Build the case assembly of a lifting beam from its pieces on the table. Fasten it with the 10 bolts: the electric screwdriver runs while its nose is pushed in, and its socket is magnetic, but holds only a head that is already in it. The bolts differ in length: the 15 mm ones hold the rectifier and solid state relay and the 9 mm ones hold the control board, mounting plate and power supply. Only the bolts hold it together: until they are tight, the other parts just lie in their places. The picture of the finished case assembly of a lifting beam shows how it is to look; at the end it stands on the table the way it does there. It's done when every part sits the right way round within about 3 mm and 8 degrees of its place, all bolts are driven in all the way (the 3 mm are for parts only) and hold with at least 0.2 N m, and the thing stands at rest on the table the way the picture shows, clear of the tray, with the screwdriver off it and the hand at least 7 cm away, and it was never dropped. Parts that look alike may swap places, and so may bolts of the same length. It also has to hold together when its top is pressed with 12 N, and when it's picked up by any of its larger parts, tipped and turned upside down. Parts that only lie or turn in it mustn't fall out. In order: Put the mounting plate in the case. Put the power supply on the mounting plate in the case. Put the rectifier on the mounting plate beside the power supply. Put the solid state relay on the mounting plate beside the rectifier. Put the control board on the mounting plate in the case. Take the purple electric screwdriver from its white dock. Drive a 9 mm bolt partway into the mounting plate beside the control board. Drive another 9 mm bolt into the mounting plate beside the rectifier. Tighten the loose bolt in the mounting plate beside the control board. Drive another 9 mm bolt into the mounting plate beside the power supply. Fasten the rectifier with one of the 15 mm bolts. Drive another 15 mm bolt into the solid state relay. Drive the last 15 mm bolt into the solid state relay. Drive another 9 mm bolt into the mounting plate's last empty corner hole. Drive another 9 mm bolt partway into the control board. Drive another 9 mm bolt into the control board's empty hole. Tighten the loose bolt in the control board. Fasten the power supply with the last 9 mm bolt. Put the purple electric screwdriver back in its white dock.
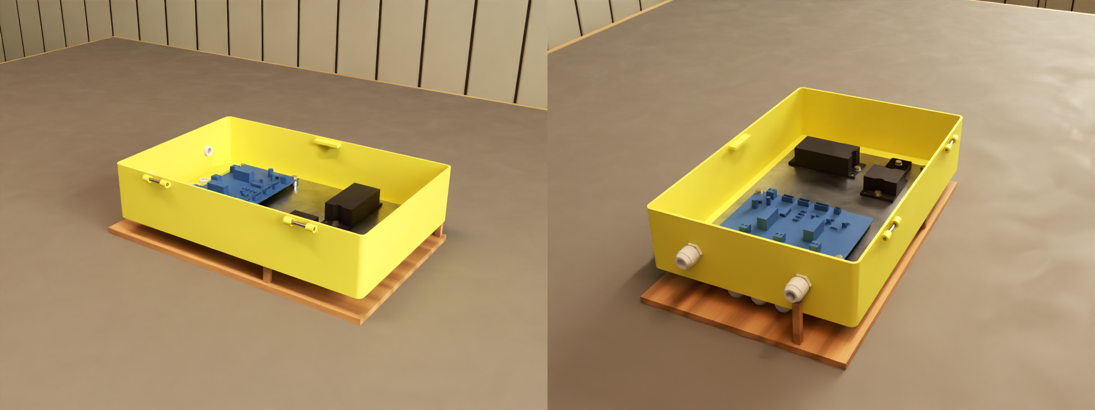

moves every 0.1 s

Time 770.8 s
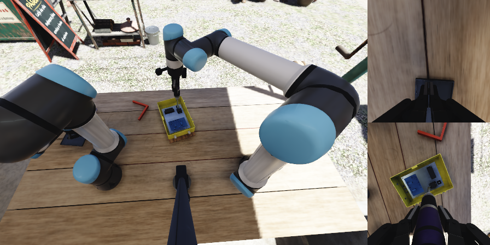C560 R488641384500600500509500600044 L340701344504600500501500400002

R468485478 L544492509498488489500
R464485475 L549491509496482485500
R462486474 L551490509493478481500
R462487474 L551490509488477480500
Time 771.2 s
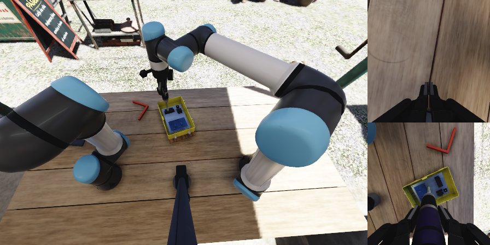C560 R472635373501600500509500600044 L361697348526597496528489404002

R462488474 L552491509484476481500
R464489476 L552491509481476482500
R469491478 L551491508478477484500
R477494484 L550491508474478487500
